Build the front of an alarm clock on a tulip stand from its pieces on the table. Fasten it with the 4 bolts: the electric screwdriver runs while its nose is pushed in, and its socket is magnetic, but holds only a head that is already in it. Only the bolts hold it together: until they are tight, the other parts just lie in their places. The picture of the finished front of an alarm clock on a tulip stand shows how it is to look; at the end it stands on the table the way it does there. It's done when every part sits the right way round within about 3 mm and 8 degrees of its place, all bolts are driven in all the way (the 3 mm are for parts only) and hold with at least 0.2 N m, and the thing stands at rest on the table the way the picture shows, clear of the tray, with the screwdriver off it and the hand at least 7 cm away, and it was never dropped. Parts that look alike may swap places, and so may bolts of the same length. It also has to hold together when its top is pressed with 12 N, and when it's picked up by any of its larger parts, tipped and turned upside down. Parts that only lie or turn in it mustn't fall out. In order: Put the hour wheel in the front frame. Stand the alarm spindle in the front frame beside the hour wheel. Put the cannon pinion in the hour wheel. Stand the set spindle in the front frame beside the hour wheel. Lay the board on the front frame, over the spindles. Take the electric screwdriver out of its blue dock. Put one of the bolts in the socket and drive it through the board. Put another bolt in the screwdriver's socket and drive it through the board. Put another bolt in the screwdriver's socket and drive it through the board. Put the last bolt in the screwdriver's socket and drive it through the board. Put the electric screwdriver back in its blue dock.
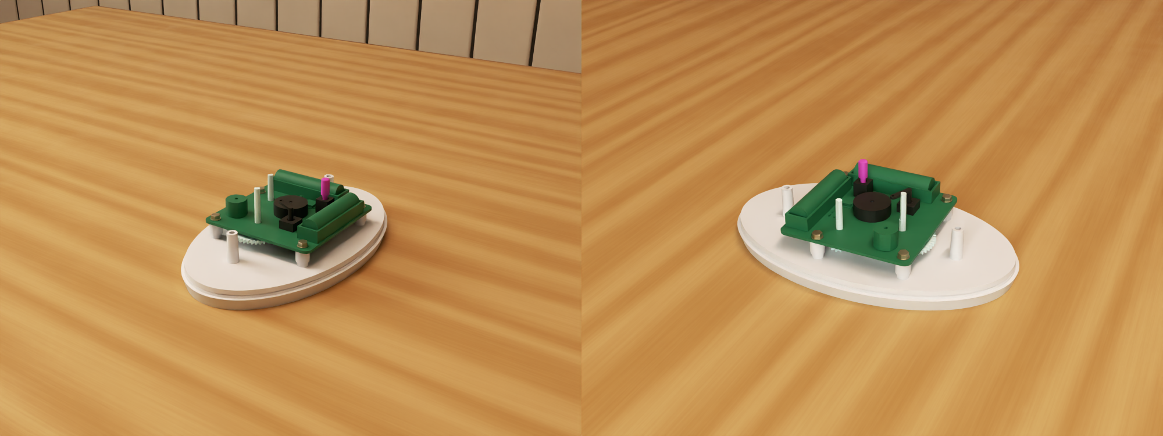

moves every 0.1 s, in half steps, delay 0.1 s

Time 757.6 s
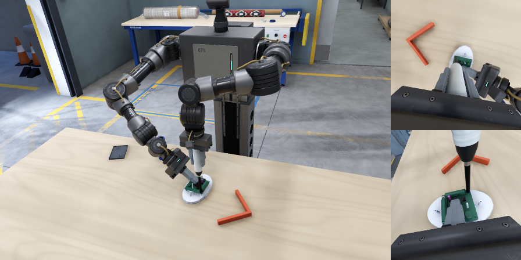C531 R491705483571561466456500410000e406631549 L493673471500600500410500543030e552591471

hold
hold
R498506498
hold
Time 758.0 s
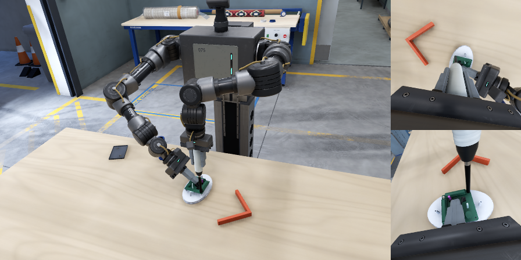C531 R491705483571561466456500410000e406631549 L494673472500600499409501543030e552591471

hold
hold
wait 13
L500508498
L500496498e500486502
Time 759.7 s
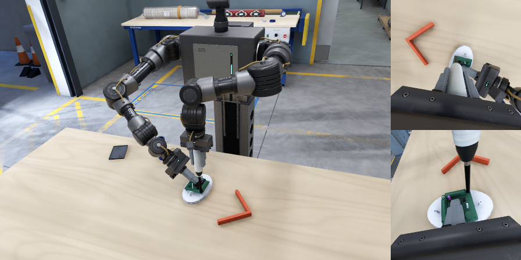C531 R491705483571561466456500410000e406631549 L494673472500600499409500543030e552591471

L498480498e497466507
L489466498500498500500e492452510
L478450494500494500500e481442518
L459450490500486500500e459440529
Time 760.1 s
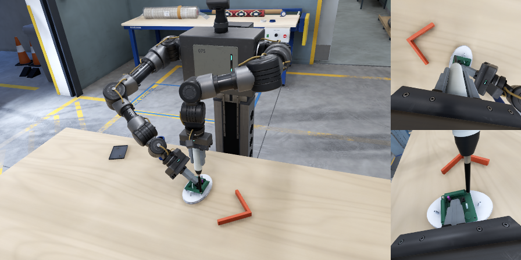C531 R490705482571561466456501410000e406631549 L492668471500600500409500542030e550582473

R498504502 L438458489500480500500e439448541
R495492503500500502500 L421464492498474500500e423458551
R491478506501498504514 L412470500498470500500e412470559
R479468515501498506509 L412470517498468500500
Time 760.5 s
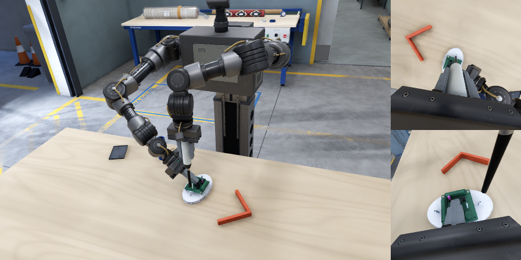C531 R490704483571562466456500410000e404629549 L479660469500600500404500527030e535573483

R463470526500496510500 L416470530500470502500
R441484541501494516500 L428476538500474502500
R425494551503494522500 L442482537500478500500e445496550
R418504556503492524500 L465488528498486500500
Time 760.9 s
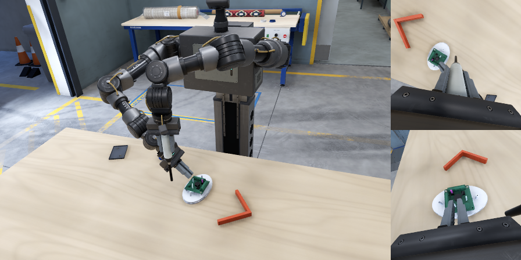C531 R481699489566568468459497409008e397620554 L463655475500600500400500507030e521573494

R414506559503490524500 L481490516498492500500
R413508561503490524500 L493496508500496500500e494494509
R412508559505490525500
R409508562505490525500
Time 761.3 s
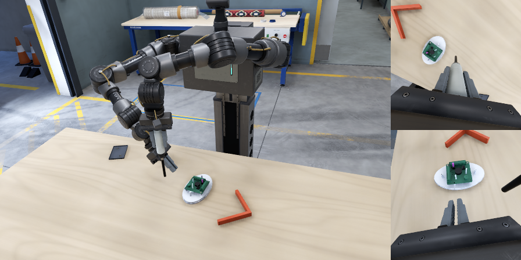C531 R463701502555579474466492406008e389612562 L459654478500600500400500501030e518572497

R410506560505490523500
R411506562505490523500e473460538
R409508562505490525500
R410508560505488525500
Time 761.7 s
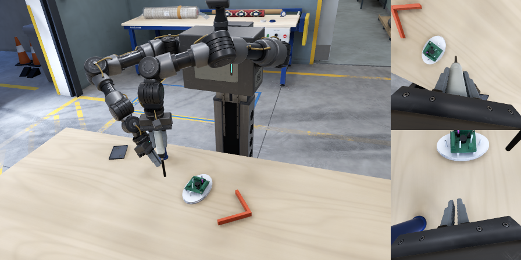C531 R444702514542588480474490404008e383604571 L459654478500600500400500501030e518572497

R408508560507488523500e477486546
R409506562507488523500
R409508564509490523500
R409506562509490523500e482498549
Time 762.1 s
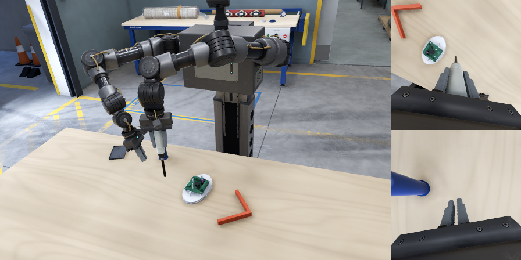C531 R425704527528595486484491402008e378600580 L459654478500600500400500501030e518571497

R408504560509488523500
R411504562509488523500
R412506559507488523500e487498544
R414506557509490523500e487508546
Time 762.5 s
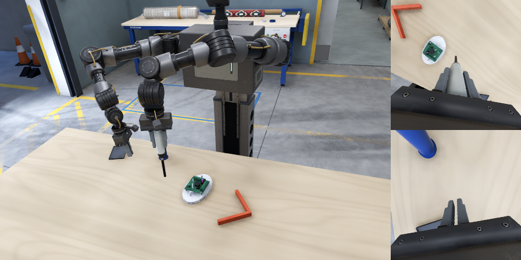C531 R406705540514599494493495400008e374600591 L459654478500600500400500501030e518571496

R421508551508490521500
R439510541507492515500
R457510528504494511500
R479510517
